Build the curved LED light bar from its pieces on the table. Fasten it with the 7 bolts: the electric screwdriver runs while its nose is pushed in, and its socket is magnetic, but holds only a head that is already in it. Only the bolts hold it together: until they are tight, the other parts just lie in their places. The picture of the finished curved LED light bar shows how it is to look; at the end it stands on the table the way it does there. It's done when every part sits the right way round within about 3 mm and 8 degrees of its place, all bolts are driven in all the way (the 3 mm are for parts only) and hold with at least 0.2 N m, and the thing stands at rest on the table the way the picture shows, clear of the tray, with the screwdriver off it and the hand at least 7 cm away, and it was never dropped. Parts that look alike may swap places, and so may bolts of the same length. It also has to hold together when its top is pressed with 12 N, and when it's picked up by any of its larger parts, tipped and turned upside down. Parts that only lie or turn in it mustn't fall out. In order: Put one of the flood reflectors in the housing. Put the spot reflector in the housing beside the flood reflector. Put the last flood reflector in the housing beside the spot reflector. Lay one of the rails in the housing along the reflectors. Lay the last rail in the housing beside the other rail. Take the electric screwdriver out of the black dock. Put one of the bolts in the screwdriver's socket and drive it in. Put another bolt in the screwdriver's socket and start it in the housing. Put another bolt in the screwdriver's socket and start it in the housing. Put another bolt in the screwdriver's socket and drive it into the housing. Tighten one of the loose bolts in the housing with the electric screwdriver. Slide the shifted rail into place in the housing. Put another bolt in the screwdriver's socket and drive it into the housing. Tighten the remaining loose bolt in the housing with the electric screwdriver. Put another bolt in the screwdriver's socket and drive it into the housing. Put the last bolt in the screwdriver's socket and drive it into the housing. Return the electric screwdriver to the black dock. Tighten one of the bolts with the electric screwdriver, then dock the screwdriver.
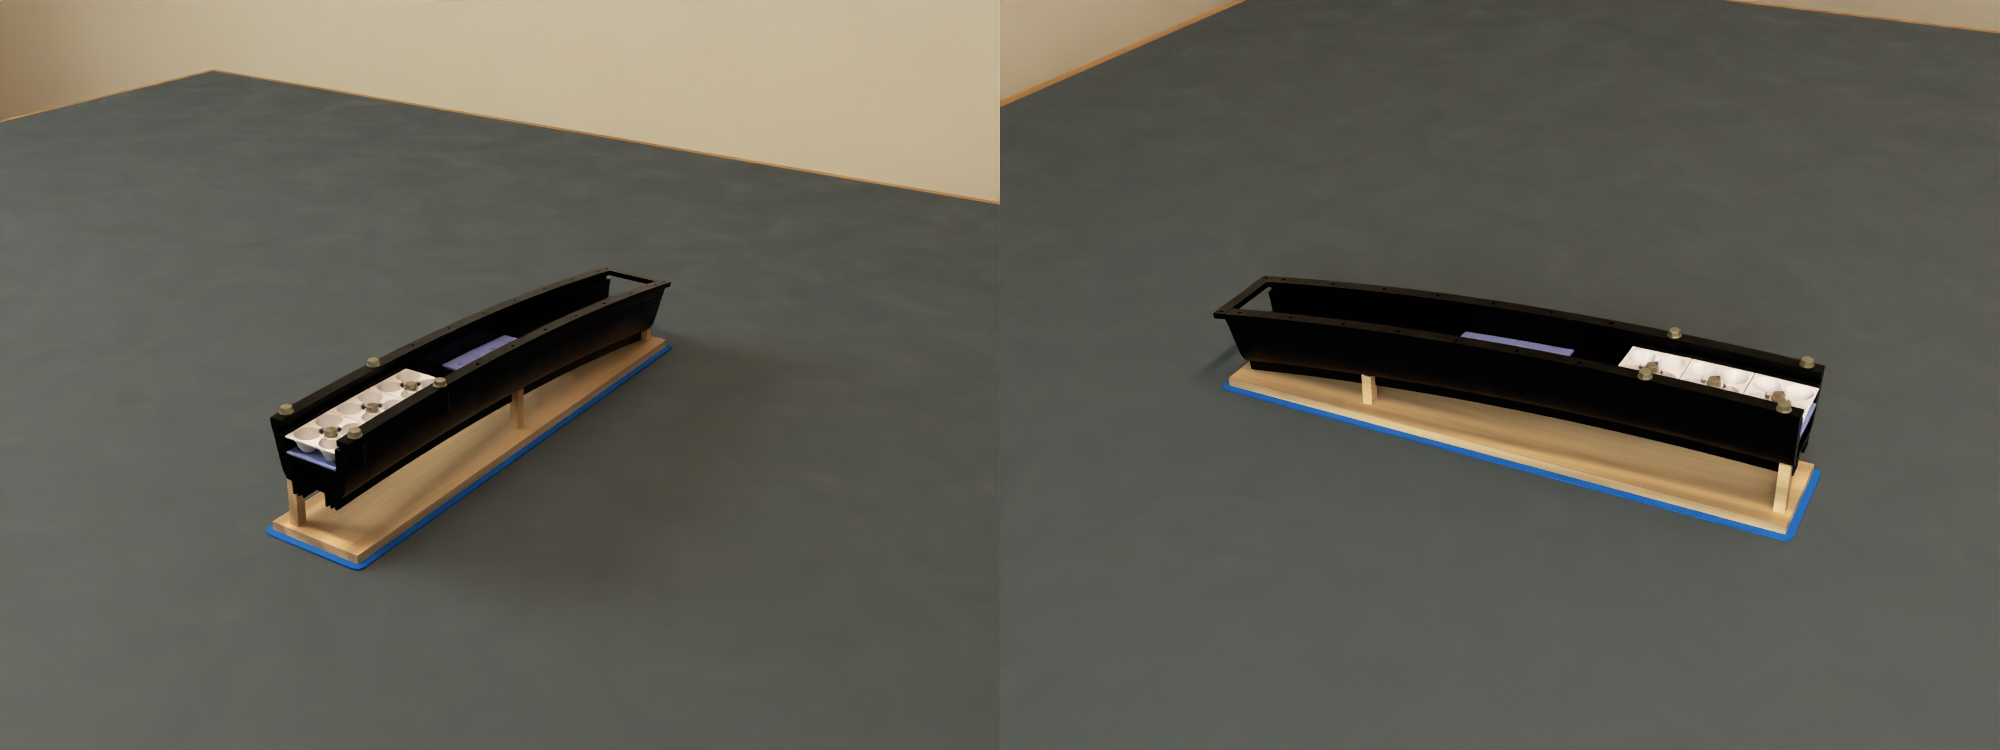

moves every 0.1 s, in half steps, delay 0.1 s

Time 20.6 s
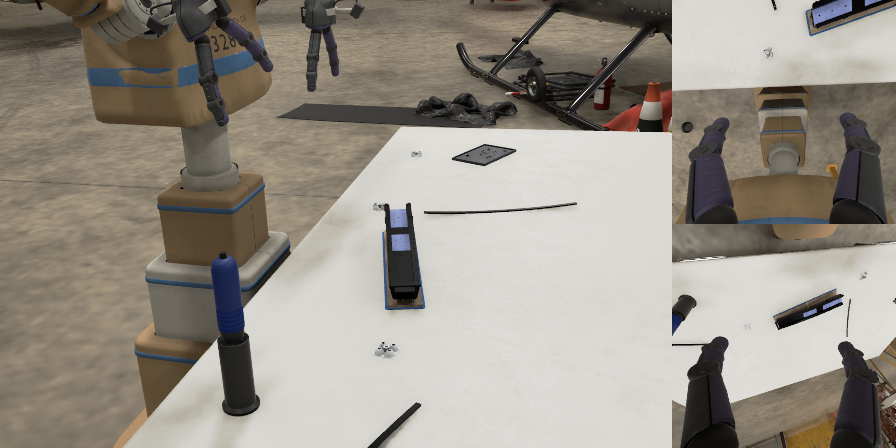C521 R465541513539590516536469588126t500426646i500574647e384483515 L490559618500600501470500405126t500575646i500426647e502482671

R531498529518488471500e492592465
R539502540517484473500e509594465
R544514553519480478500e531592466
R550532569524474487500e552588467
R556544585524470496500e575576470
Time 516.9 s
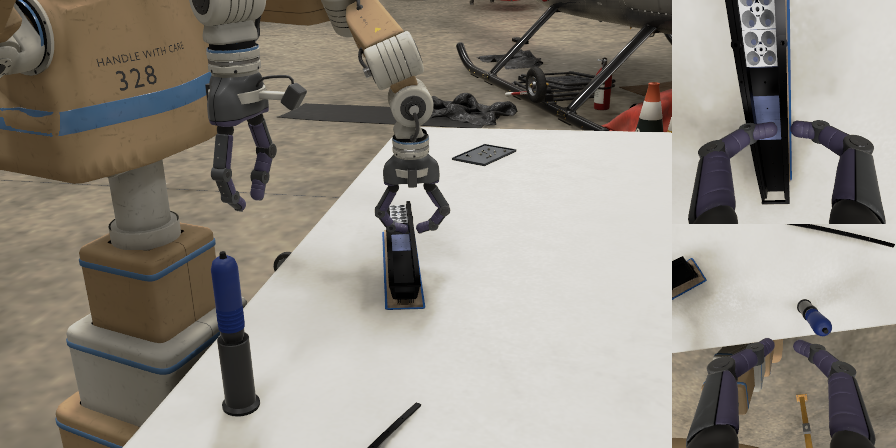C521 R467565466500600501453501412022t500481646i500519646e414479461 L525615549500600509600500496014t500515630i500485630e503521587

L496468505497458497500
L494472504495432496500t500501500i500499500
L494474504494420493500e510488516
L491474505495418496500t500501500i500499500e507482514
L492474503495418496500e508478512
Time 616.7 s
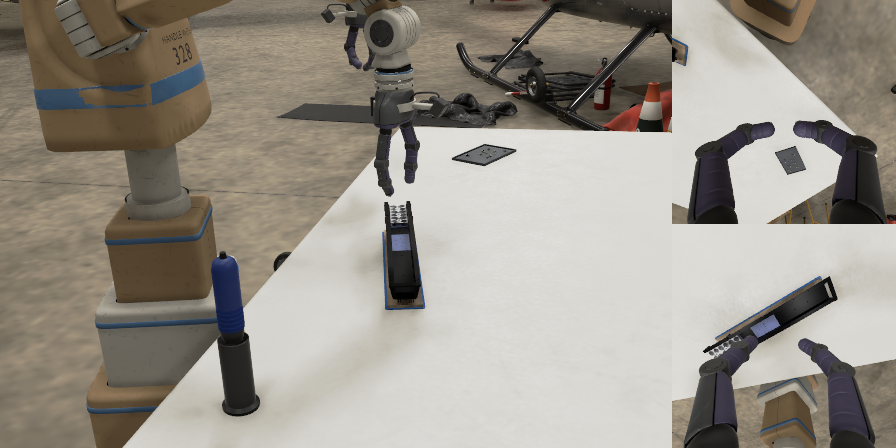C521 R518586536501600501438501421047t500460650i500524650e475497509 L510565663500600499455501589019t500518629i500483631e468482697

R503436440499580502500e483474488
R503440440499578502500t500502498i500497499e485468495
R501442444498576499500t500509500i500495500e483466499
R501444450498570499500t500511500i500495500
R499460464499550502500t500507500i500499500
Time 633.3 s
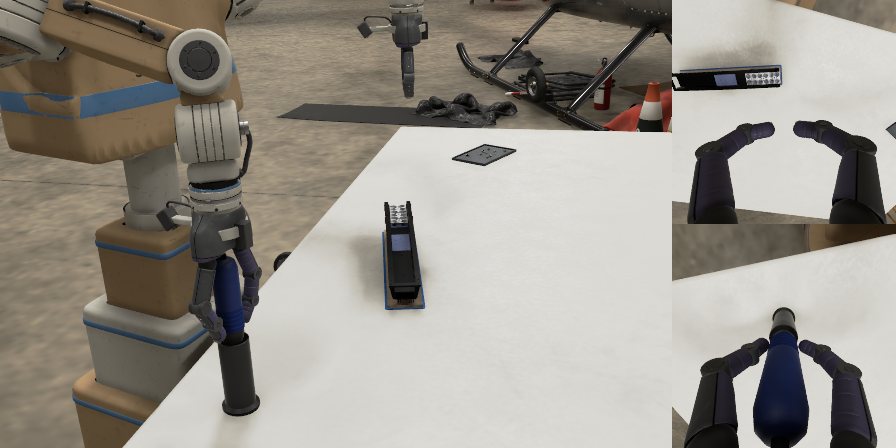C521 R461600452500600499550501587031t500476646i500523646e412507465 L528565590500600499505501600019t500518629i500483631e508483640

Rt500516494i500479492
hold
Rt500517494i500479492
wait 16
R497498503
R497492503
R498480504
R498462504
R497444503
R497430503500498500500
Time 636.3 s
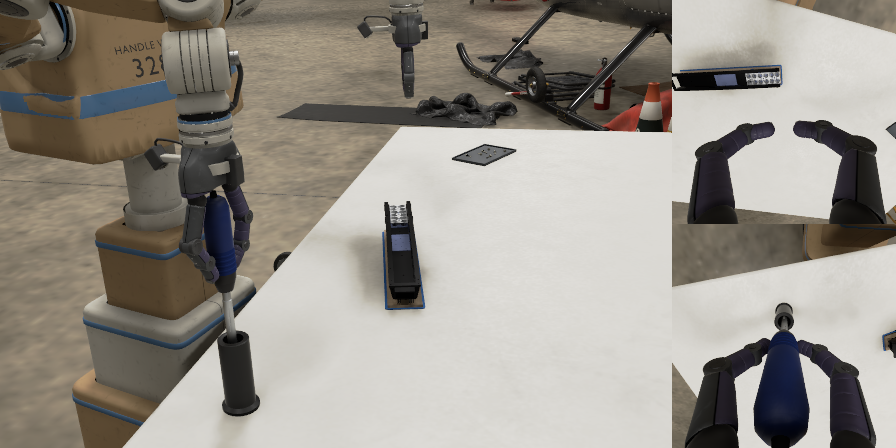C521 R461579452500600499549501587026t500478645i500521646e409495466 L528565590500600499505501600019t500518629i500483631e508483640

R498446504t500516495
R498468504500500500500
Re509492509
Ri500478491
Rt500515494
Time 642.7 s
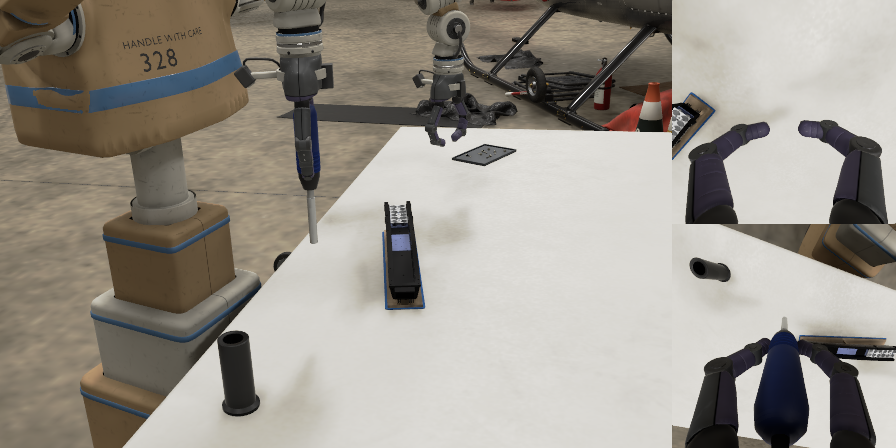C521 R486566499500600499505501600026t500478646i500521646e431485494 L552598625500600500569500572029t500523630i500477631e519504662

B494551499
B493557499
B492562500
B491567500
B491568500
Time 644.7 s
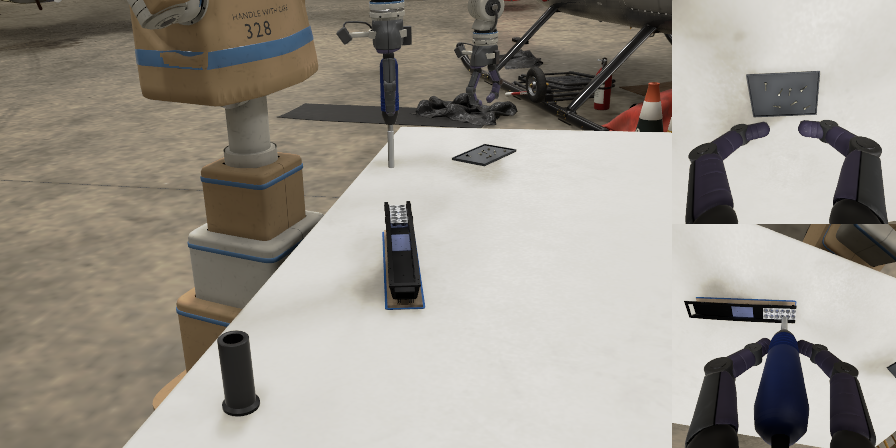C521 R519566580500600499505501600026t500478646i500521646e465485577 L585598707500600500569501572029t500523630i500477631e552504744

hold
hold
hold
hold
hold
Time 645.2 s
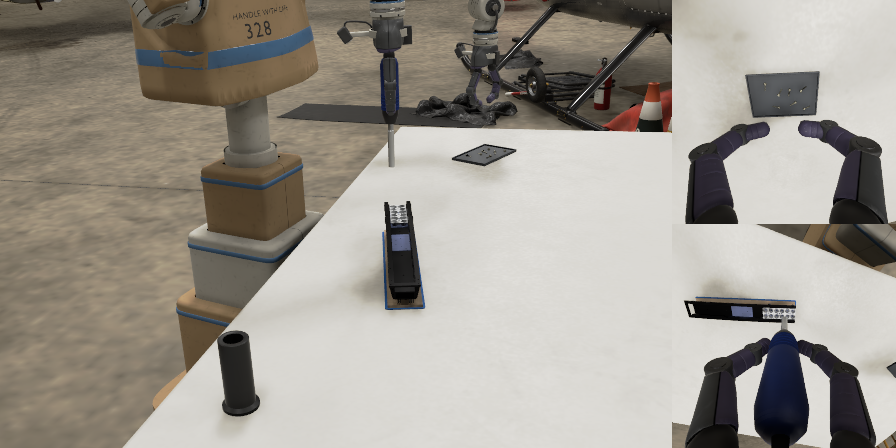C521 R519566581500600499505501600026t500478646i500521646e465485577 L585599707500600499569501572029t500523630i500477631e552504745

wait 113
Lt500498500i500501500
L488516497500504500500i500503499
L474546490500508500500t500495498i500508497e507540494
Rt500515494 L465566486500512500500t500493497i500511495
L464572488500514500500t500491496i500513494
L466574487500512500500t500494498i500508497
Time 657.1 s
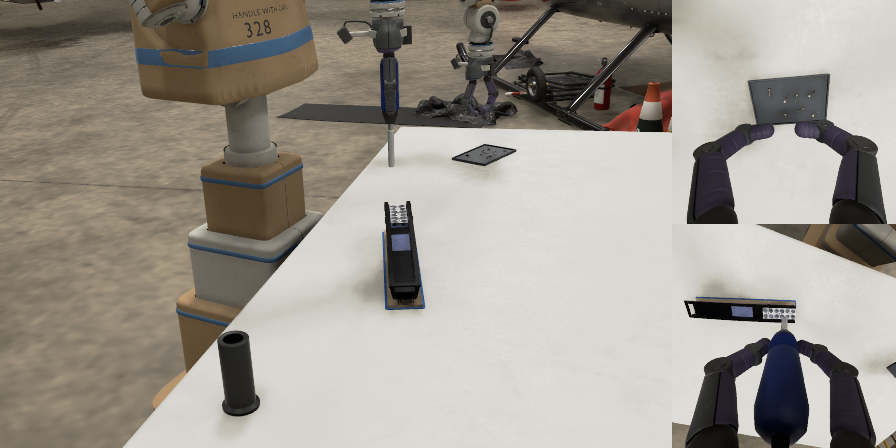C521 R519566581500600499505501600026t500478646i500521646e465484577 L581607705499600500573501569017t500518628i500484628e553510744

L470574489498510499500t500495499i500507498
L480554491499508497500t500496500i500505500
L488524497t500505504i500492506
hold
hold
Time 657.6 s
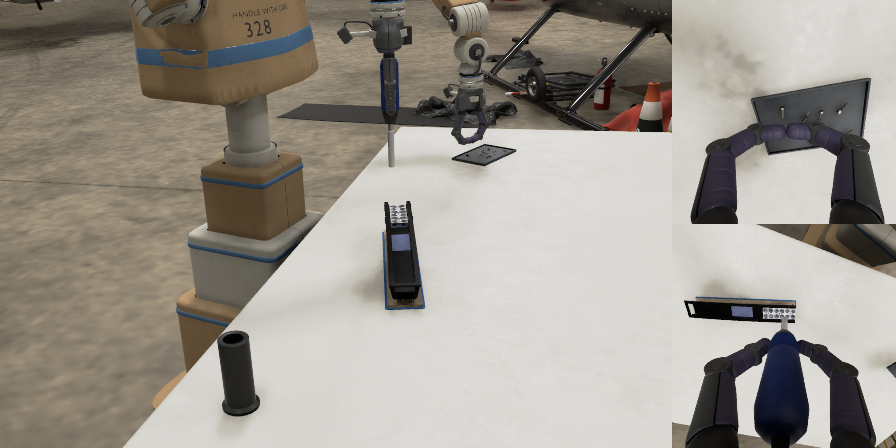C521 R519566581500600499505501600026t500478646i500521646e465485577 L575623703500600500578500562006t500513628i500490628e554519741

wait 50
Ri500477491
hold
hold
hold
hold
hold
hold
hold
hold
hold
hold
hold
hold
hold
hold
hold
Lt500498500i500501500
L498508499
L499524497t500499500
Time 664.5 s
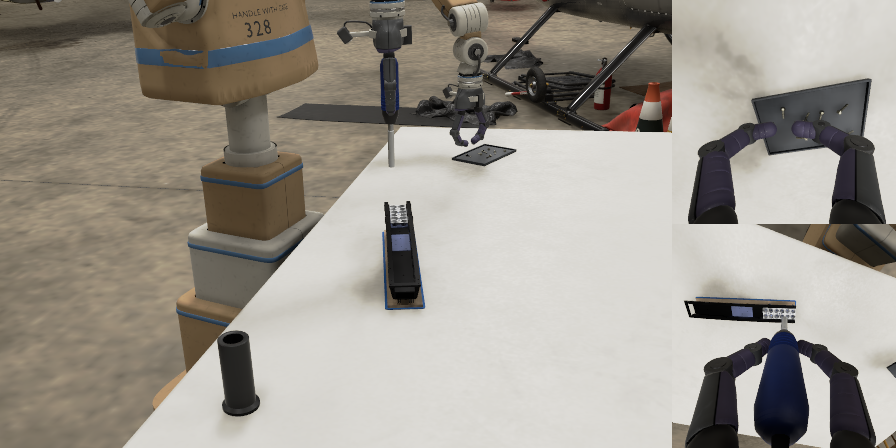C521 R519566581500600499505501600026t500478646i500521646e465485577 L576623703500600500578500563014t500516630i500485631e554519741

L498530499
L496526498500500500500
L496516500
hold
hold
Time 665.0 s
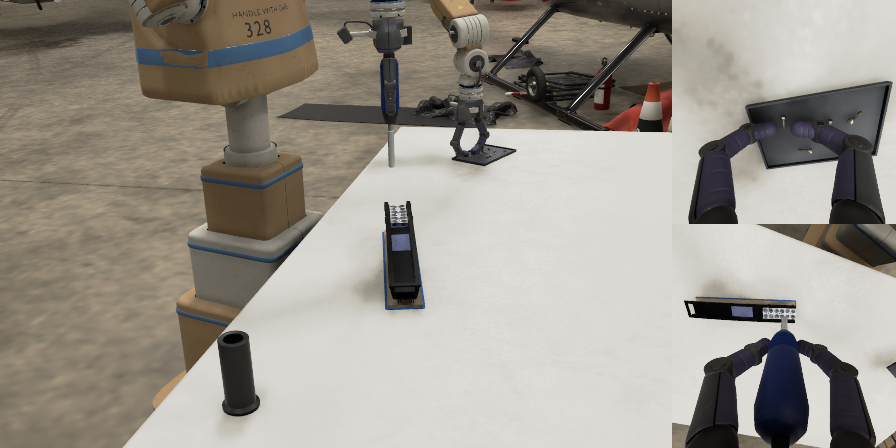C521 R519566581500600499505501600026t500478646i500521646e465485577 L575630703499600500578501563013t500515630i500485631e554524739

L498496499
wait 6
L497498501
L496502500
L496502500
L496500500
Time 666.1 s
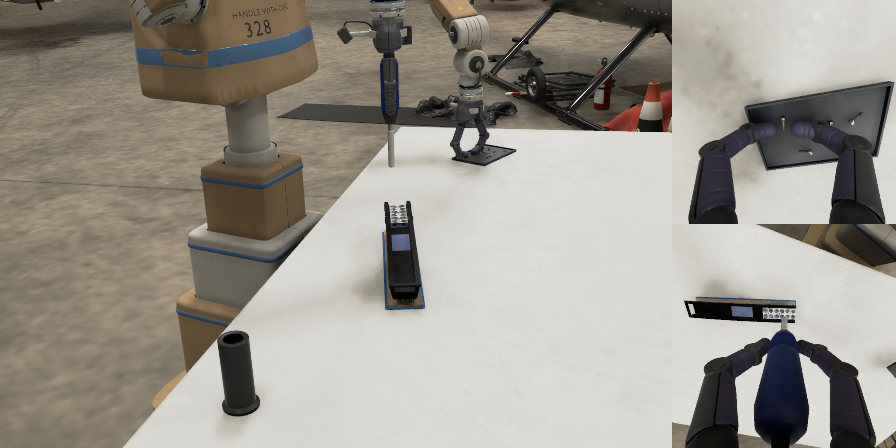C521 R519566581500600499505501600026t500478646i500521646e465485577 L575630703499600500578501563013t500515630i500485631e553524739

L497500501
L497500501
hold
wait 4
Le498520504
hold
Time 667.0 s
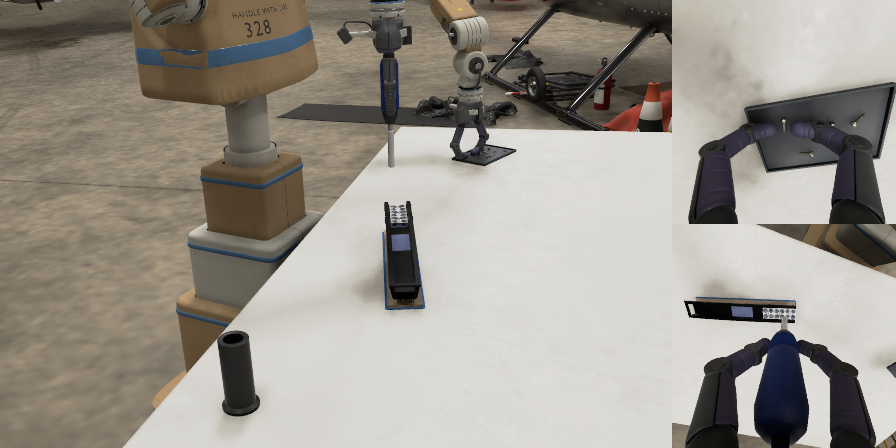C521 R519566581500600499505501600026t500478646i500521646e465485577 L575631703500600500578501563013t500515630i500486630e553525739

L497500501i500499501
Lt500498501i500502501
Lt500499500i500503499
Lt500498499i500505498
Lt500498499i500505498
hold
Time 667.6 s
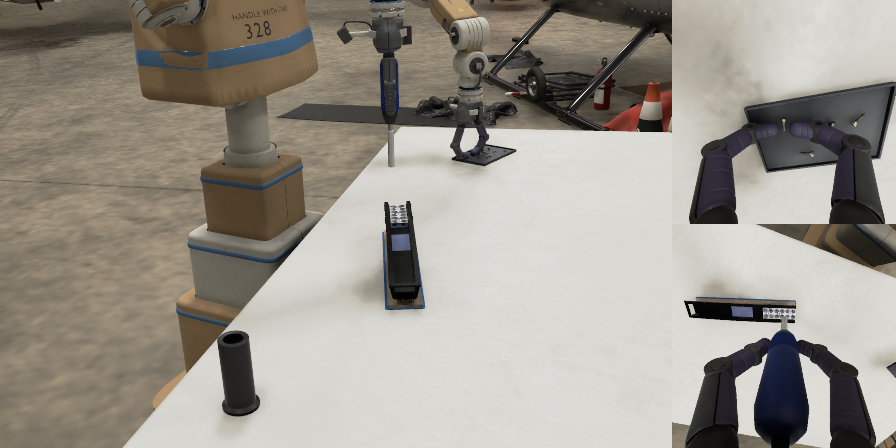C521 R519566581500600499505501600026t500478646i500521646e465485577 L576631703500600500578501563007t500513629i500489629e553527740

Lt500498500
Lt500498500i500502500
Lt500498500
Lt500498500i500502500
Li500502500
Lt500498500i500502500
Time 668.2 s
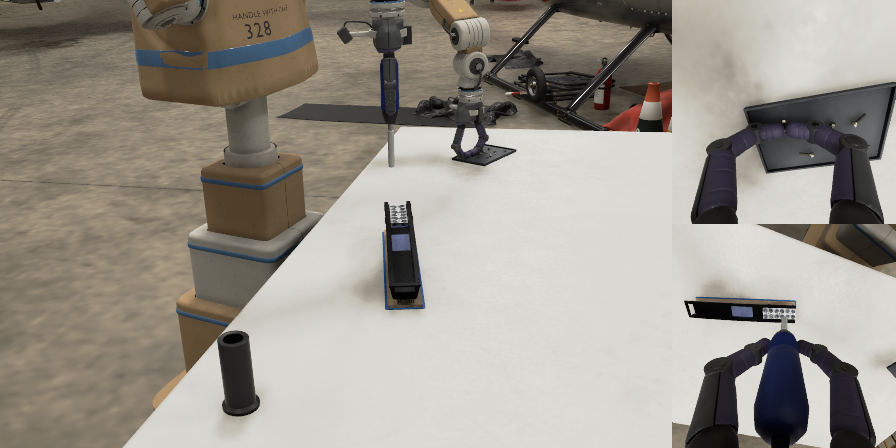C521 R519566581500600499505501600026t500478646i500521646e465485577 L576631703500600500578501563000t500509628i500493628e553527740

hold
Lt500498500i500502499
Li500503499
hold
hold
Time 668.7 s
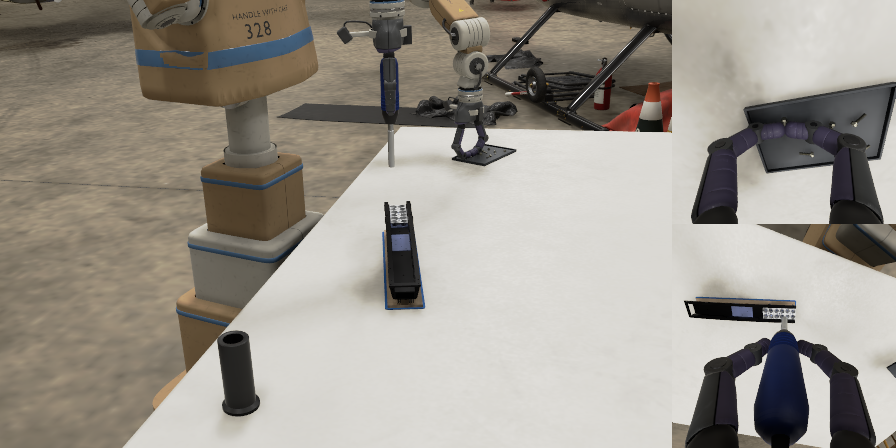C521 R519566581500600499505501600026t500478646i500521646e465485577 L575631703500600500578501563000t500508629i500494629e553527740

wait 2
Li500502499
L497496501t500499500i500501500
Lt500500501i500500501
Lt500498500i500503499
L497498501t500498499i500504498
hold
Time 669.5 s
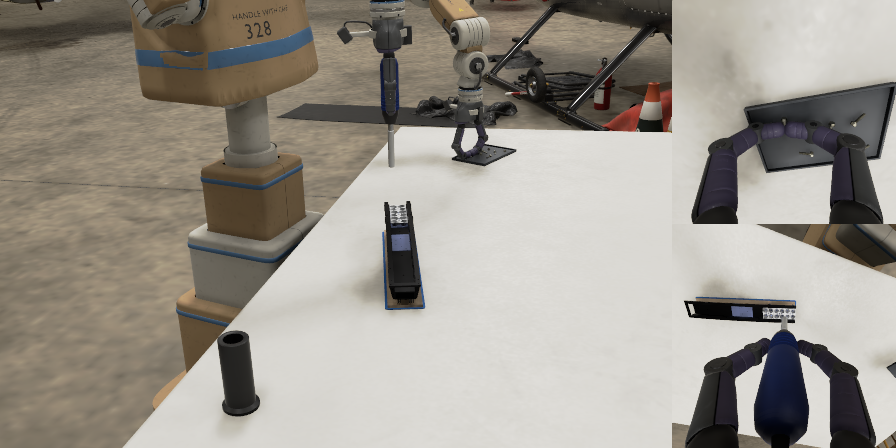C521 R519566581500600499505501600026t500478646i500521646e465485577 L575631703499600500578501563000t500508629i500494630e553527740

hold
L496500500
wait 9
Le493536510
hold
hold
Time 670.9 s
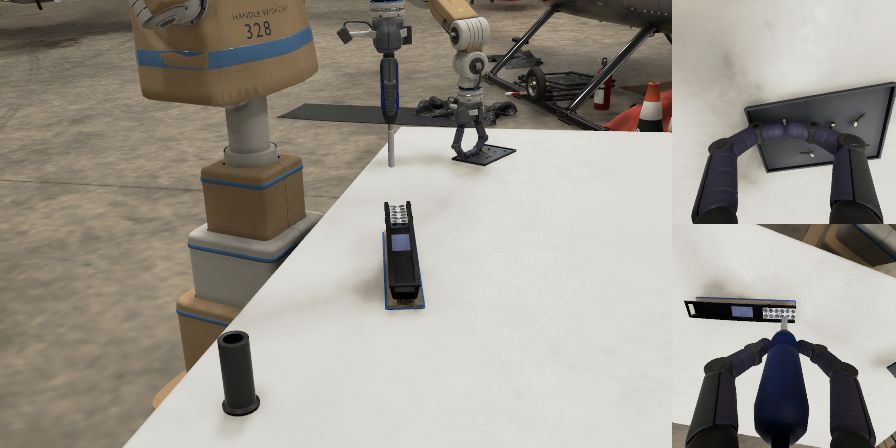C521 R519566581500600499505501600026t500478646i500521646e465485577 L575631702500600499578501563000t500508629i500494629e553531742

hold
Lt500494497i500509495
Lt500489494i500516490
L497498501t500489493i500517489
L497496501i500518488
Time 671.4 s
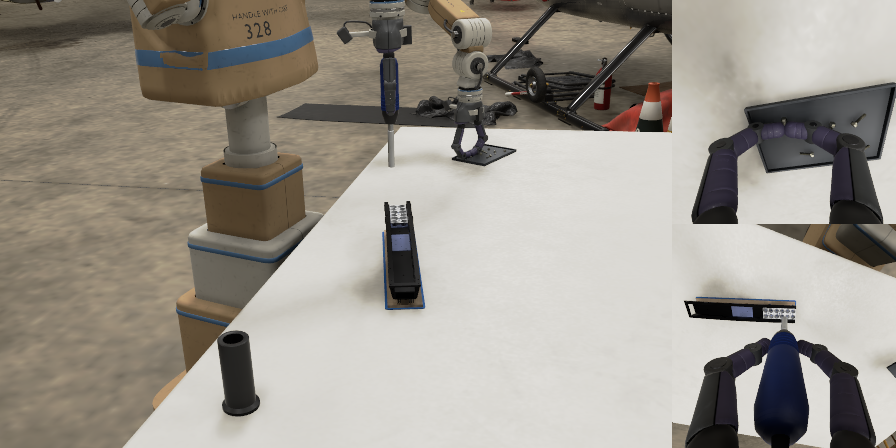C521 R519566581500600499505501600026t500478646i500521646e465485577 L575631703500600500578501563000t500508629i500494629e553531742

L497492501t500489492
L497486501t500488492i500519487
L497482501i500519486
L496476500t500487491i500520485
L496480500i500520484
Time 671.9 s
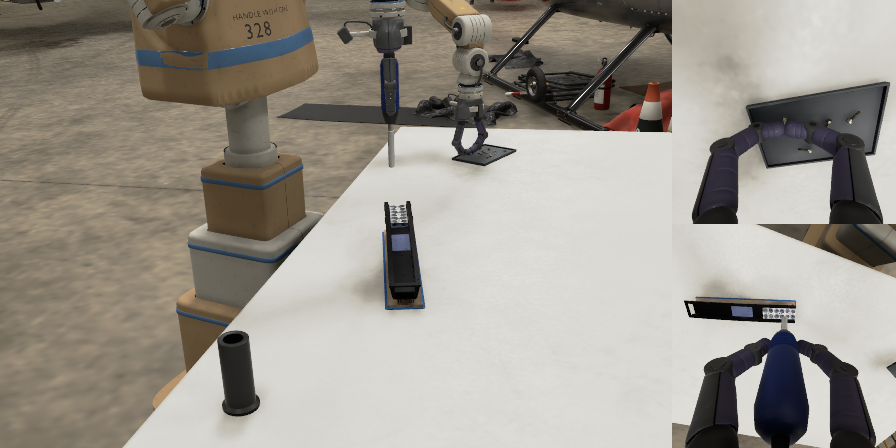C521 R519566581500600499505501600026t500478646i500521646e465485577 L575628703500600500578501563000t500508629i500494630e553530743

L498486499t500487490i500521483
Lt500486490
Lt500486489i500522482
hold
hold
hold
Li500523481
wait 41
L495496498498498499500
L489496491496492500500
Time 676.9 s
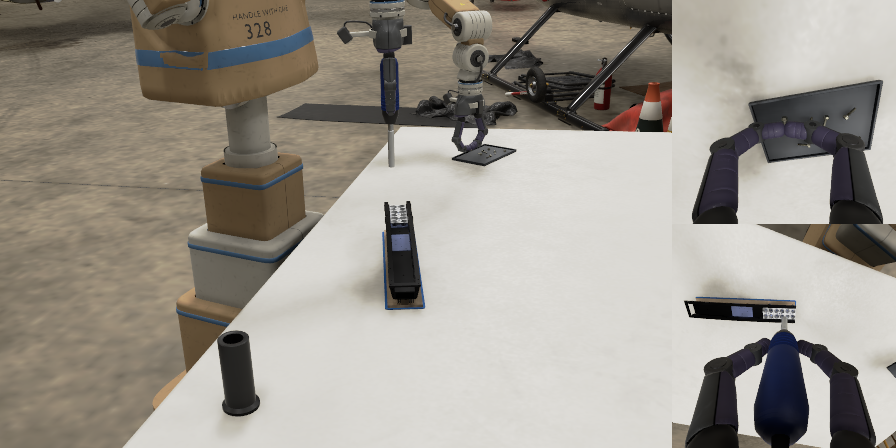C521 R519566581500600499505501600026t500478646i500521646e465485577 L575627703499600500578501563000t500507629i500494630e553529743

L481494483492482503500
L472494465486466507500
Ri500477490 L461494450480454511500
L454494442477448516500
L452492441477446518500t500486490
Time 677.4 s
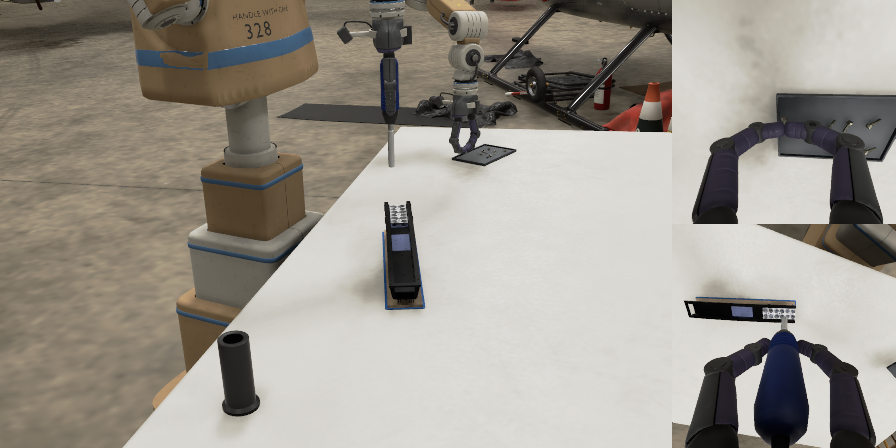C521 R519566581500600499505501600026t500478646i500521646e465485577 L569626694496599487558513580000t500507629i500494630e552532747

L452492441478446521500
L452492441478446523500
L453494439479448526500
L454494437479448528500
L454494437480450530500
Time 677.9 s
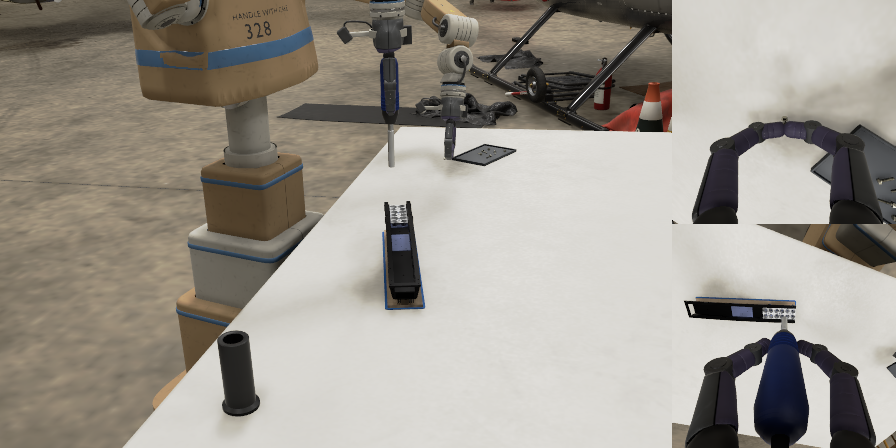C521 R519566581500600499505501600026t500478646i500521646e465485577 L558625680488594468515534593000t500507629i500494630e550538749

L455494440481450533500e488530501
L452494441482452534500
L450494440483452536500
L449496437484454539500
R495496502 L451496438484456541500
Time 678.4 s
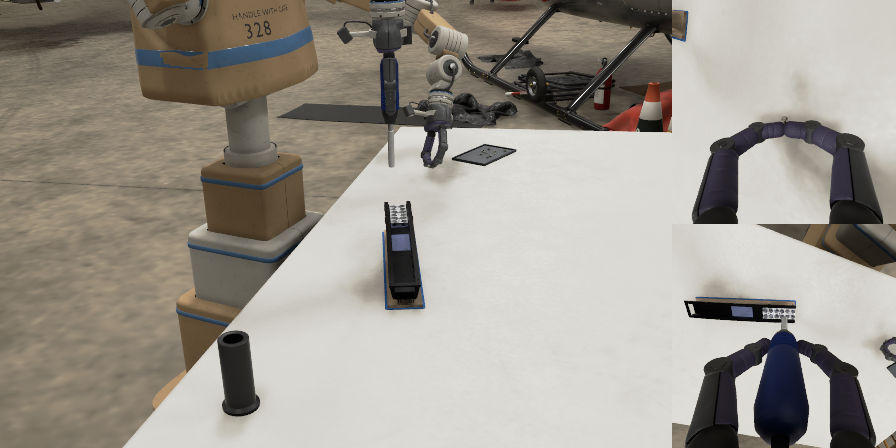C521 R519566581500600499505501600026t500478646i500521646e465485577 L546624663481583447463544582000t500507629i500495630e547546750

R495500506503502497500 L452496441485458542500i500523480
R493504515508506497500 L451496438486460546500
R492510527518510495500 L451494438486462546500
R490516537523512493500 L452494436487462547500
R489518543527514493500 L452494436488464550500e471544476
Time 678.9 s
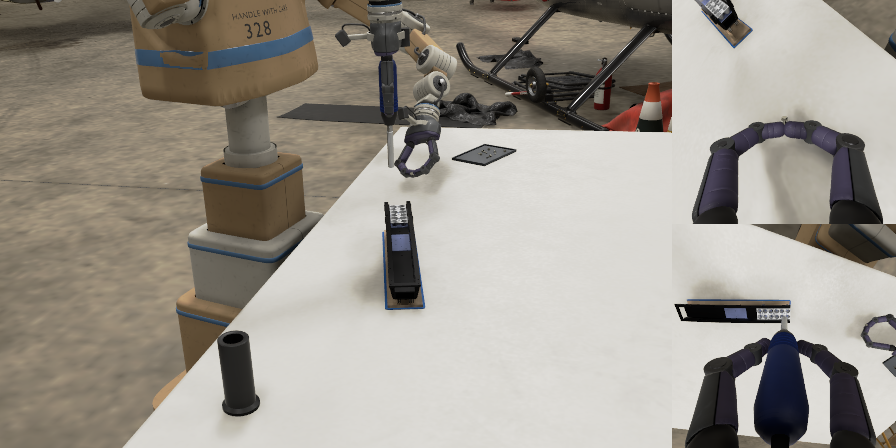C521 R519567584502600504509496599026t500478646i500521646e463486574 L534623646475566430422529556000t500507629i500495630e541558747

R488518545527516493500e478530461 L458498442487470547500
R489518548529516494500 L469508457491478535500
R489518548528514495500 L478520475494486524500
R491520549530514496500 L490526489
R491522549530514496500 L495524498
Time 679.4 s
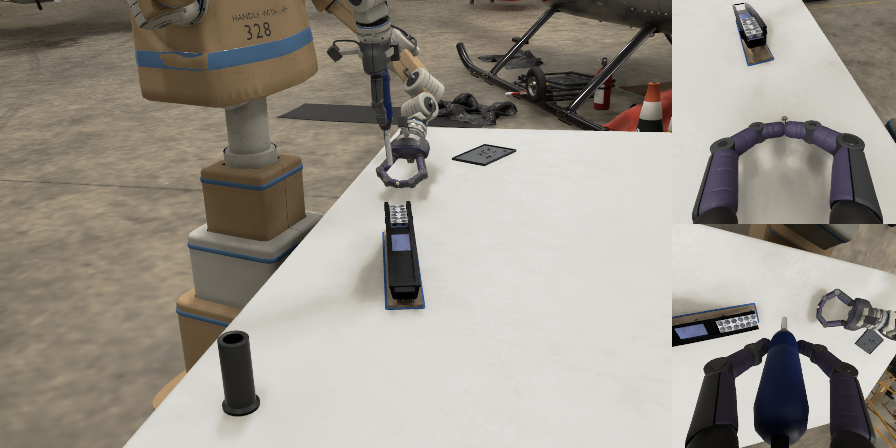C521 R517573596510596527521471594026t500478646i500520646e457495563 L525624633471551419406501534000t500507629i500495630e533568742

R492526547530514496500 L500516500
R495532546525512498500 L500510500
R501548547516508498500
R508558545i500478491
R508562545
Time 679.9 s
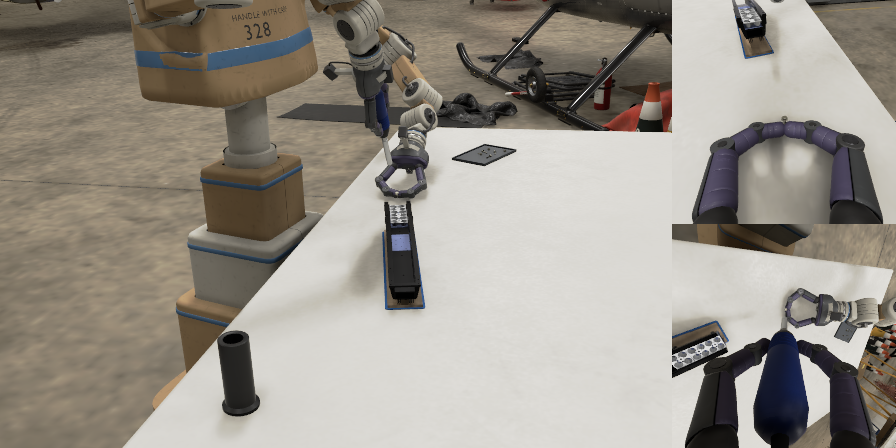C521 R517581608516587546530452582026t500478646i500520646e454508557 L524629632471550418406500533000t500507629i500495630e532570740

R507556538
R505538527
R502522514
R500506504
hold
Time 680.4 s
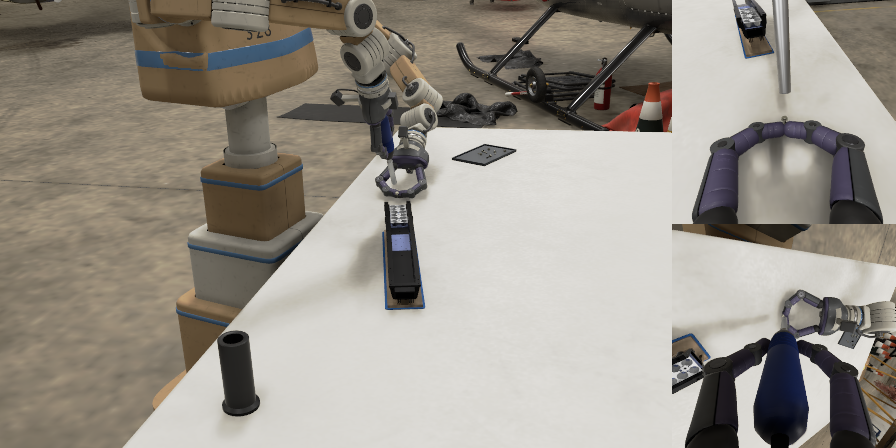C521 R519594616516587546530451582026t500478646i500520646e459516560 L525629632471550418406500533000t500507629i500495630e532570740

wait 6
L499498502
L499500502
hold
L497498503
L497498503
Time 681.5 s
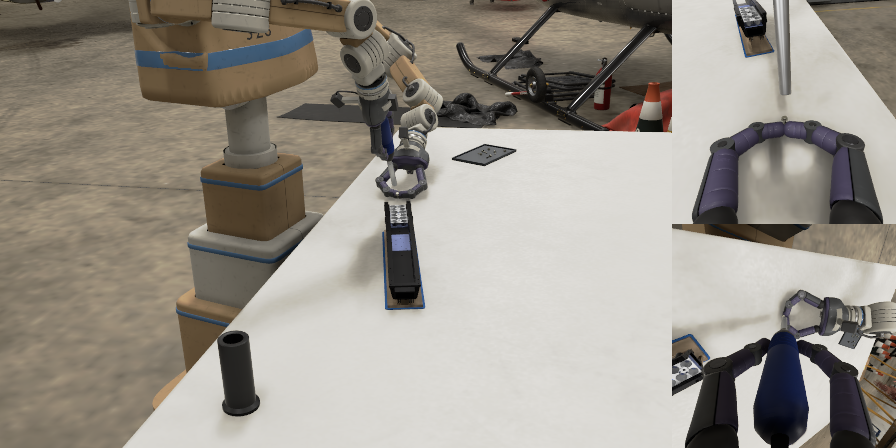C521 R519595616516587546530451582026t500478646i500520646e459517560 L525629633471550418406500533000t500507629i500495630e532570740

hold
hold
L498498499
hold
L497498501
hold
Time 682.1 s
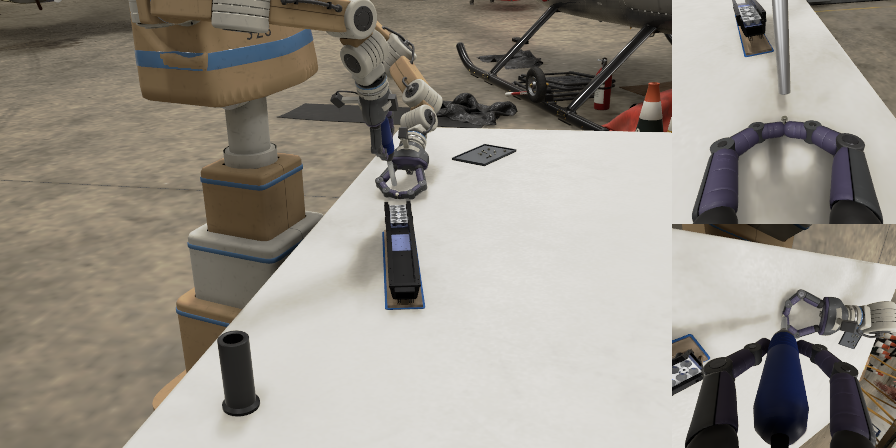C521 R519595616516587546530451582026t500478646i500520646e459517560 L525630633471550418406500533000t500507629i500495630e531570739

L499500502
hold
R499496502
L497498501
L497500501
hold
L497496501
hold
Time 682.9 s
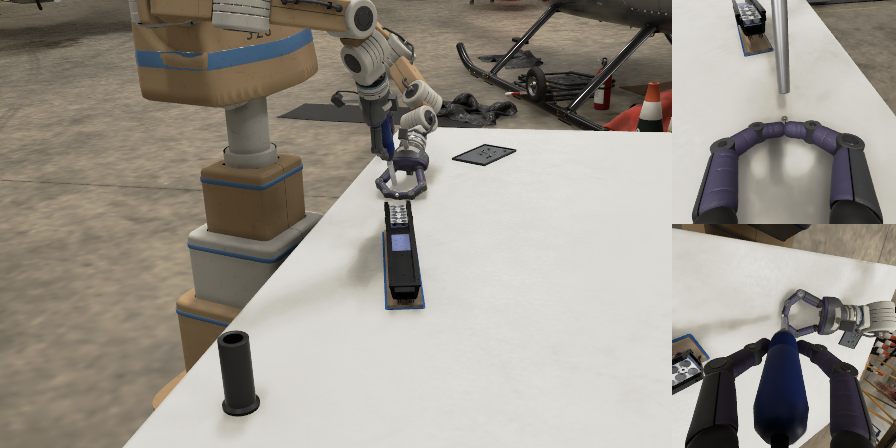C521 R519595616516587546530451582026t500478646i500520646e459517561 L525630633471550418406501533000t500507629i500494630e531571739

Li500523479
hold
L499498502
hold
hold
hold
hold
hold
hold
hold
hold
Lt500486491
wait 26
Lt500487491
hold
hold
hold
hold
R498502504
R499510506
R500514509
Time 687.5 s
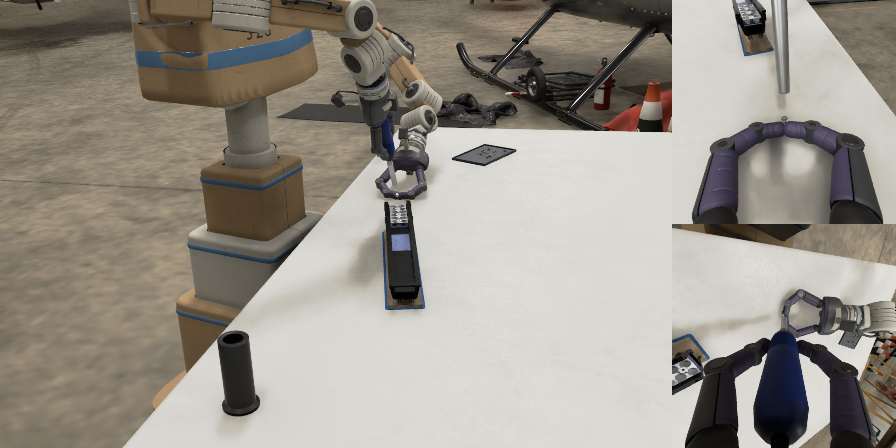C521 R519595617516587546530451582026t500478646i500520646e460517561 L525630633471550418406500533000t500507629i500494630e531571739

R500516509
R500516509
R500514509
R499508506 L497496501
hold
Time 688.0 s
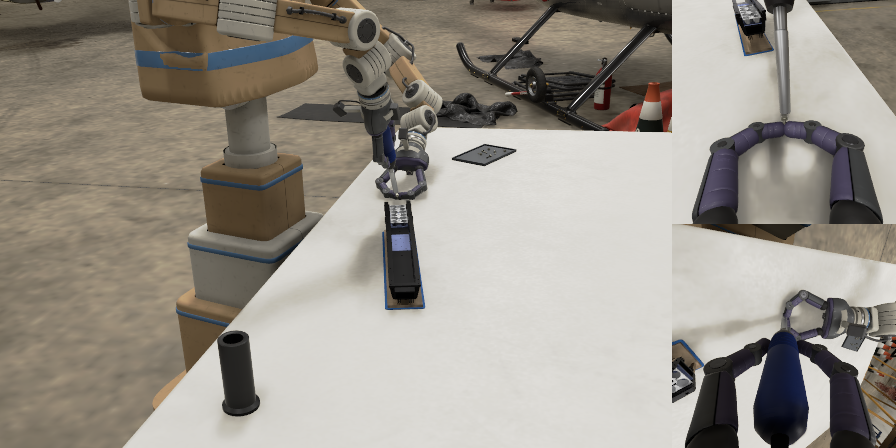C521 R520600619516587546530451582026t500478646i500520646e461520562 L525630633471550418406500533000t500507629i500494630e531571739

hold
Li500523478
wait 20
Li500524478
hold
hold
hold
hold
hold
hold
hold
hold
hold
hold
hold
hold
hold
hold
hold
hold
hold
hold
R497498501 Lt500487492
R498500504
R499504506
R501508507 Li500524477
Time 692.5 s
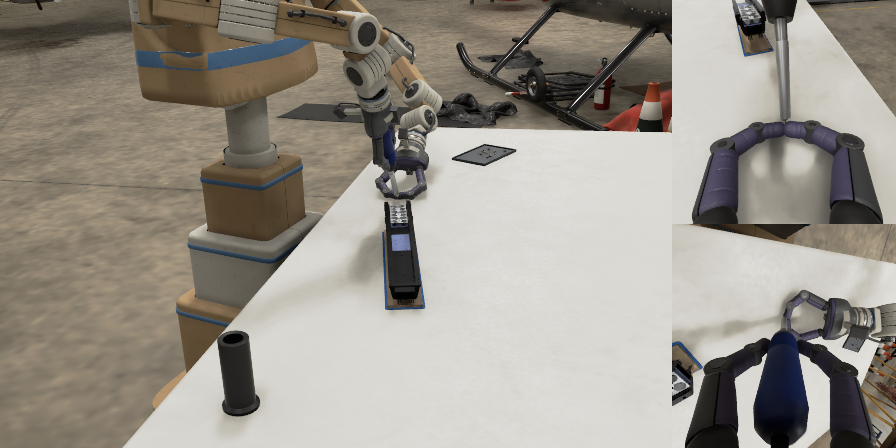C521 R520601619516587546530451582026t500478646i500520646e461521562 L525630633471550418406500533000t500507629i500495630e531571740

R499508506 L498496499
R498502505
hold
R498500504
R498502504
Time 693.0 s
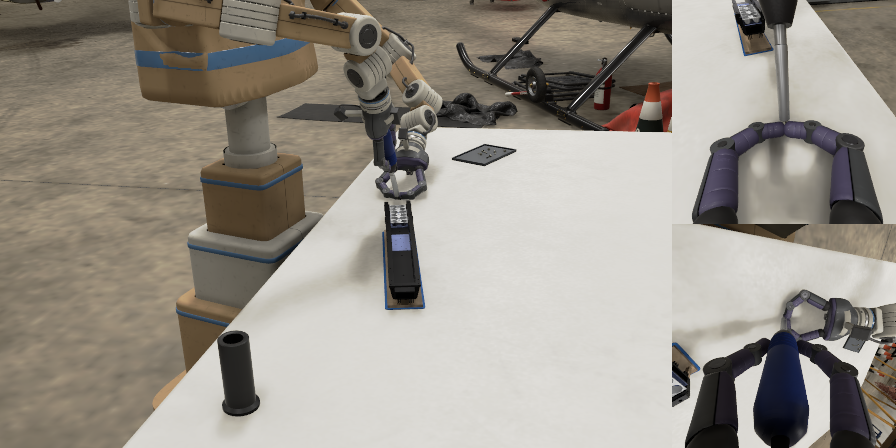C521 R520602620517587546530451582026t500477646i500520646e462522563 L525630633471550418406500533000t500507629i500494630e531571740

hold
R498502505
R498502505
hold
hold
hold
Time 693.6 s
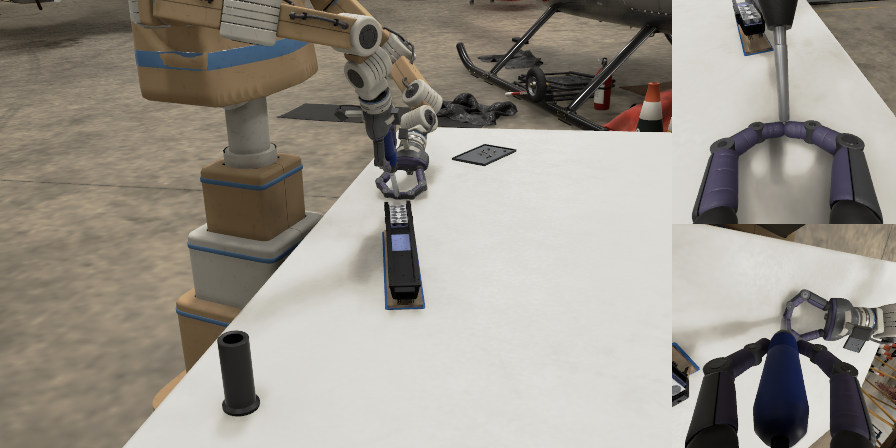C521 R521602620517587546530451582026t500477646i500520645e462522563 L525630633471550418406500533000t500507629i500494630e531570740

R497504503
hold
R497502503
hold
Re496554505
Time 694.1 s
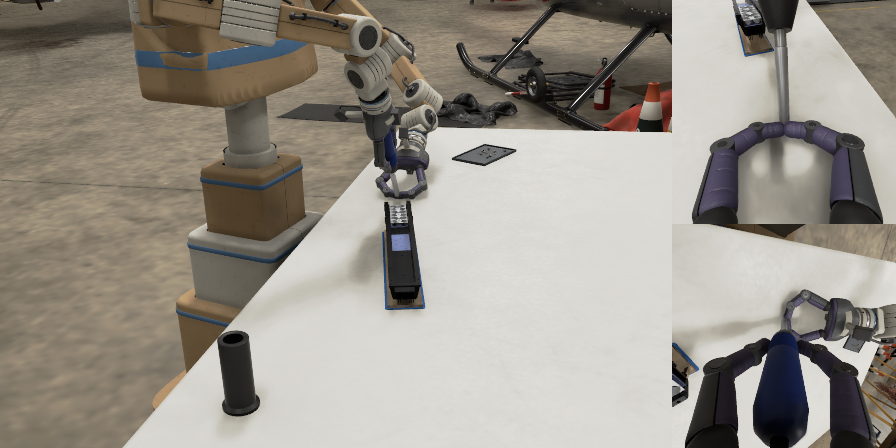C521 R521603620517587546529451582026t500478646i500520645e462522563 L525630633471550418406500533000t500507629i500494630e531570740

hold
hold
L496500498
Lt500488493i500523478
Li500524477
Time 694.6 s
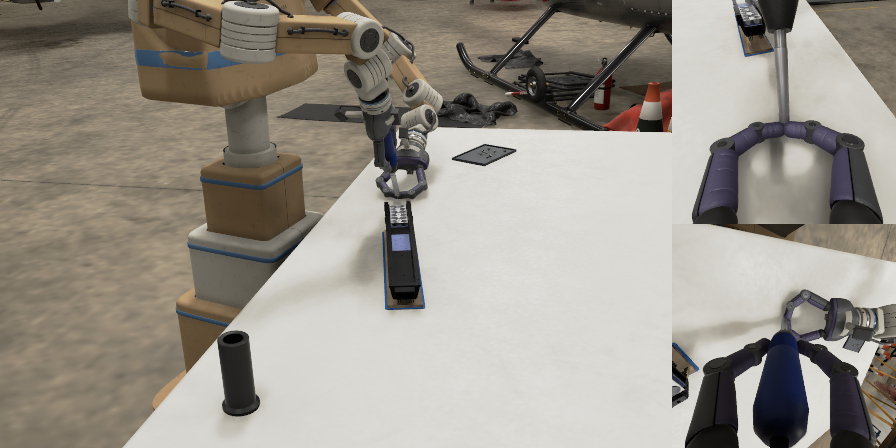C521 R521602620517587546530451582026t500478646i500520645e461529563 L525630633471550418406500533000t500507629i500494630e531570739

Lt500487492
hold
hold
hold
hold
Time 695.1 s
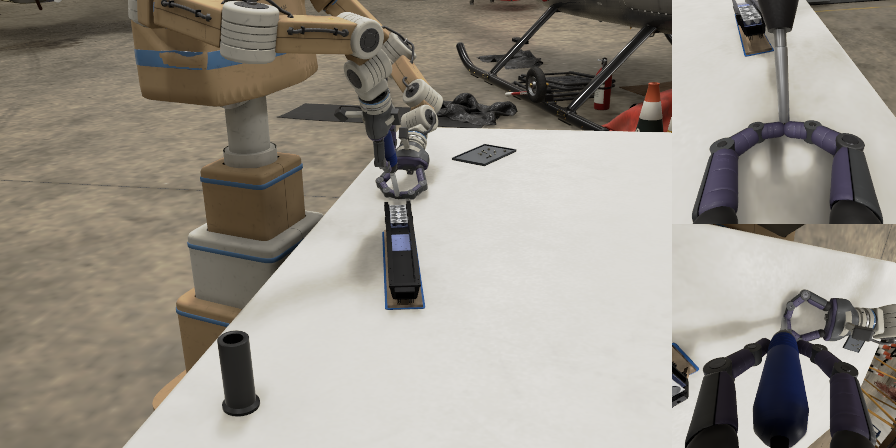C521 R521602620517587546530451582026t500478646i500520645e461529563 L525630633471550418406500533000t500507629i500494630e531570739

hold
hold
Lt500488493
hold
hold
